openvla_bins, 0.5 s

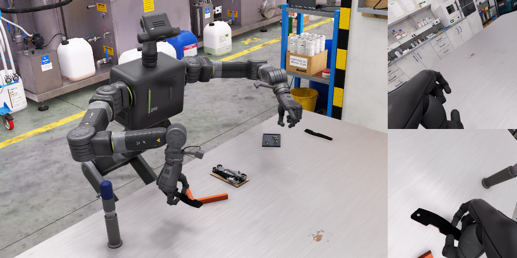R -45 230 1598, 31 68 66, -57 69 -45, 9, tips 18 29 108, 19 61 108, 7 45 63, -10 43 56, -22 42 51. L 359 -2 1851, -2 99 10, -38 -10 92, 21, tips 17 -22 106, 17 -72 108, 7 -44 74, -10 -40 66, -21 -39 59. Base. Camera 973, -5 -90 -44

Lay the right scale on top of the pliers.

154 80 154 183 149 85 0 129 128 127 128 128 128 128 128 128 128 128 128 128 128 128 105 139 95 82 176 153 56 128 128 128 128 128 128 128 128 128 128 128 128 128 128 128 128 128 128
